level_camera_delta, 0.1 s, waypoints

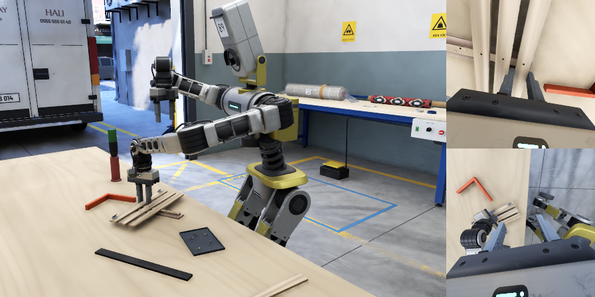R -232 236 1464, -1 100 0, 61 0 79, 64. L -295 518 1292, 0 100 0, -91 0 42, 26. Base. Camera 1306, 0 24 97, 100 1 0

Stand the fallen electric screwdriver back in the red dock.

R500500500500501500500 L500503500500500500490 B500500499
